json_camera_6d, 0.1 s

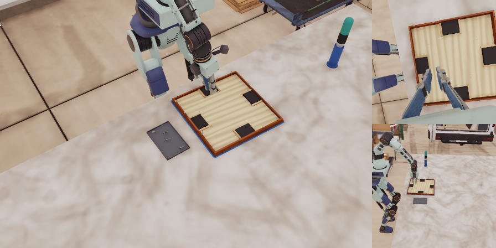R 92 -139 1425, 20 50 84, 60 62 -51, 17. Base. Camera 1099, -1 -63 -78
{"arm": {"position": [0.092, -0.139, 1.425], "rotation": [0.775, -0.607, 0.176, 0.599, 0.618, -0.510], "gripper": 0.017}, "base": [0.000, 0.000, 0.000]}

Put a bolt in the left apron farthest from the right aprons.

{"arm": {"position": [0.092, -0.139, 1.425], "rotation": [0.775, -0.608, 0.174, 0.599, 0.618, -0.510], "gripper": 0.017}, "base": [0.000, -0.025, 0.000]}
